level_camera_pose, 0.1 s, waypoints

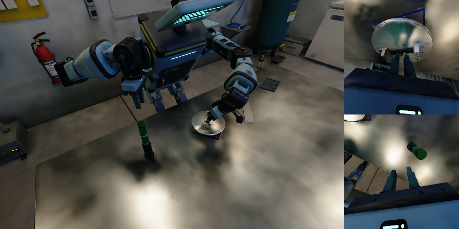R -151 408 518, 0 100 0, -22 0 -97, 28. L 167 592 606, -31 87 38, -80 -2 -61, 13. Base. Camera 674, -4 68 73, 100 5 0
R462602380500600500478500403028 L542648401469587538420498439013 B500500500

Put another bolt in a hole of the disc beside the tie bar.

R463602380 L556643412469590530414487451013
